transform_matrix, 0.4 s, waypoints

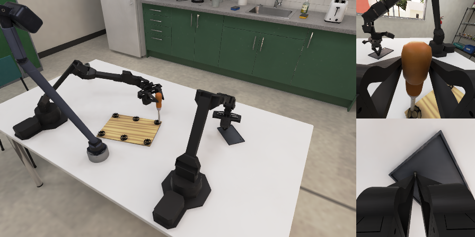R 506 -468 775, 2 1 -100, 25 -97 0, 2. L 362 -131 937, -31 -94 -15, -95 31 2, 36. Camera -491 -757 1633, 68 40 -62, 52 -86 0
right matrix: 0.969 0.246 0.023 0.506 0.246 -0.969 0.006 -0.468 0.023 0.000 -1.000 0.775; gripper: 0.002
left matrix: -0.031 -0.951 -0.306 0.362 -0.151 0.307 -0.940 -0.131 0.988 0.017 -0.153 0.937; gripper: 0.036

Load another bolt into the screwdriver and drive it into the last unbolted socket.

right matrix: 0.970 0.242 0.013 0.504 0.242 -0.970 0.006 -0.468 0.014 -0.002 -1.000 0.778; gripper: 0.000
left matrix: -0.031 -0.951 -0.306 0.362 -0.151 0.307 -0.939 -0.131 0.988 0.017 -0.154 0.937; gripper: 0.032
